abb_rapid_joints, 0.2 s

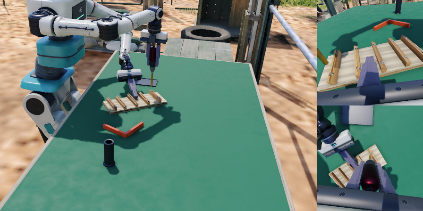R joints 91 8 -85 68 -91 95 -23, 524 -11 959, 0 1 -100, 99 -11 0, 33. L joints 63 32 -110 102 -26 -17 -88, 450 -72 791, 41 -79 -45, -89 -45 0, 0. Torso joints 353. Base. Camera 729 -1654 1598, -9 88 -47, 99 13 6
T_ROB_R: MoveAbsJ [91.4,7.7,-84.6,68.2,-90.7,95.5,-23.3], vmax, fine, tool0;
T_ROB_R: g_MoveTo 33.0;
T_ROB_L: MoveAbsJ [63.5,32.4,-110.2,102.1,-26.3,-16.7,-88.0], vmax, fine, tool0;
T_ROB_L: g_MoveTo 0.0;
Set_torso [353.2];
Set_base [0.0,0.0,0.0];

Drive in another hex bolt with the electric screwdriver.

T_ROB_R: MoveAbsJ [91.2,8.6,-84.7,67.0,-90.8,95.3,-25.3], vmax, fine, tool0;
T_ROB_R: g_MoveTo 0.3;
T_ROB_L: MoveAbsJ [64.0,31.8,-111.6,101.4,-25.1,-16.8,-88.0], vmax, fine, tool0;
